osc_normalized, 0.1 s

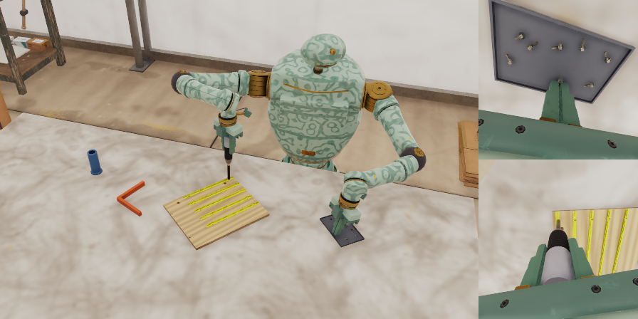R 432 -294 170, -1 0 -100, 55 83 0, 30. L 625 146 17, 14 -16 -98, 78 63 1, 2. Base. Camera 1832 58 1240, -77 -17 -61, -22 98 0

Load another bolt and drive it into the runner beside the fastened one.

[0.000, 0.000, 0.000, 0.000, 0.000, 0.000, 0.62, 0.000, 0.000, 0.000, 0.000, 0.000, 0.000, 1.00, 0.000, 0.000, 0.000]
